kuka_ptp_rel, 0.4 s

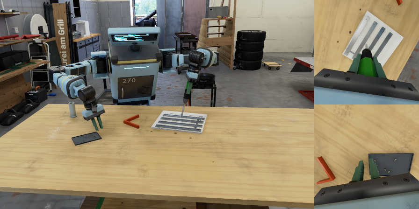R joints 123 54 -101 93 -81 72 13, 554 -294 69, 2 21 -98, 41 -90 -18, 17. L joints 129 53 -84 101 107 -92 129, 512 245 218, -2 -22 -98, -98 19 -2, 33. Torso joints 351. Base. Camera 1881 -287 681, -91 23 -35, 25 97 -2

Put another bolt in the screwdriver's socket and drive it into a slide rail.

R: PTP_REL {A1 -0.22, A2 1.34, A3 -3.38, A4 -4.87, A5 -5.66, A6 3.79, A7 16.17}
R: GRIP(12.2)
L: PTP_REL {A1 0.55, A2 8.12, A3 -1.56, A4 3.66, A5 -6.48, A6 -5.88, A7 -5.30}
L: GRIP(0.1)
SET_torso({t1 4.6})
